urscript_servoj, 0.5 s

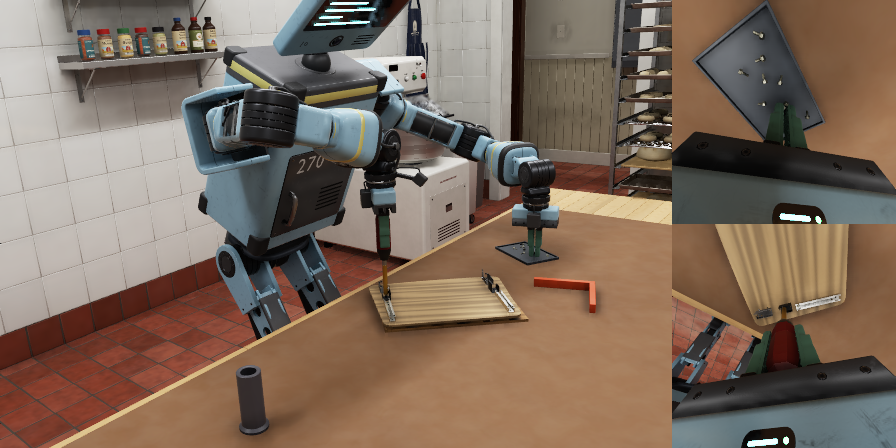R joints 127 31 -111 127 90 -72 50, 365 -104 915, 0 1 -100, 69 -72 0, 30. L joints 73 51 -61 90 65 -85 -40, 510 350 775, 0 0 -100, 96 29 0, 4. Torso joints 429. Base. Camera 1174 -1157 1352, -64 71 -29, 75 65 -6
servoj([2.2120, 0.5406, -1.9350, 2.2081, 1.5704, -1.2537, 0.8674]) # right
rq_move(184) # right
servoj([1.2692, 0.8907, -1.0573, 1.5647, 1.1399, -1.4870, -0.6966]) # left
rq_move(246) # left
set_torso([0.429])
set_base([0.000, 0.000, 0.0000])

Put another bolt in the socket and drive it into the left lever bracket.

servoj([2.2133, 0.5394, -1.9332, 2.2065, 1.5736, -1.2552, 0.8664]) # right
rq_move(254) # right
servoj([1.2633, 0.8944, -1.0570, 1.5591, 1.1393, -1.4796, -0.7041]) # left
rq_move(255) # left
set_base([0.000, 0.000, 0.0001])
